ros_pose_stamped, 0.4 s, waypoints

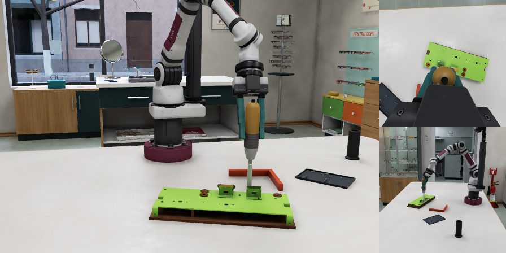R 469 120 179, 37 -7 -93, -17 -99 0, 34. Camera 1318 -231 385, -95 22 -20, 23 97 1
pose: {position: {x: 0.4686, y: 0.1202, z: 0.1787}, orientation: {x: 0.978, y: -0.083, z: 0.192, w: 0.019}}
gripper: {position: 0.0341}

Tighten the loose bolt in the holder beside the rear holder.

pose: {position: {x: 0.4683, y: 0.1194, z: 0.1732}, orientation: {x: 0.978, y: -0.083, z: 0.190, w: 0.018}}
gripper: {position: 0.0003}
